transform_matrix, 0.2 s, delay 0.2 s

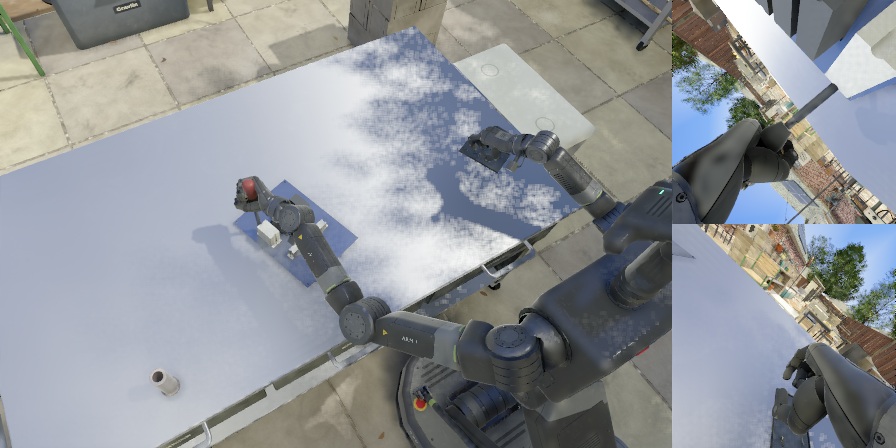R 586 -245 91, 29 7 -96, 92 26 30, 5, tips 17 32 107, 18 62 108, 6 43 74, -10 40 66, -21 39 59. L 748 513 165, 49 86 -15, -83 51 22, 0, tips 35 -62 103, 20 -35 71, 6 -34 71, -9 -30 67, -21 -29 66. Base. Camera 28 654 1244, 41 -28 -87, -50 -86 4
right matrix: -0.274 0.918 0.288 0.586 0.962 0.265 0.071 -0.245 -0.011 0.296 -0.955 0.091; gripper: 0.005; thumb: 0.017 0.032 0.107; index: 0.018 0.062 0.108; middle: 0.006 0.043 0.074; ring: -0.010 0.040 0.066; little: -0.021 0.039 0.059
left matrix: -0.260 -0.833 0.489 0.748 -0.017 0.510 0.860 0.513 -0.965 0.216 -0.147 0.165; gripper: 0.000; thumb: 0.035 -0.062 0.103; index: 0.020 -0.035 0.071; middle: 0.006 -0.034 0.071; ring: -0.009 -0.030 0.067; little: -0.021 -0.029 0.066
base: 0.000 0.000 0.000

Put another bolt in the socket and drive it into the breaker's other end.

right matrix: 0.114 0.987 0.112 0.613 0.990 -0.122 0.066 -0.306 0.079 0.104 -0.991 0.062; thumb: 0.018 0.032 0.107
left matrix: -0.263 -0.832 0.489 0.748 -0.021 0.512 0.859 0.513 -0.965 0.215 -0.152 0.166; thumb: 0.034 -0.065 0.102; index: 0.021 -0.044 0.056; middle: 0.005 -0.044 0.055; ring: -0.011 -0.040 0.050; little: -0.022 -0.041 0.048
